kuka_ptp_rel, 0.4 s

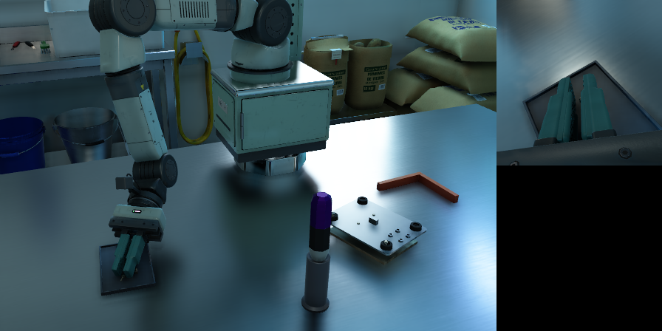R joints 69 75 12 111 151 62 -15, 374 -443 783, 78 -45 -44, -50 -87 0, 11. Camera 1160 -482 1364, -84 30 -44, 34 94 -1

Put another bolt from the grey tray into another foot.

PTP_REL {A1 -0.01, A2 0.53, A3 -0.10, A4 -0.44, A5 -0.17, A6 0.10, A7 0.04}
GRIP(0.2)
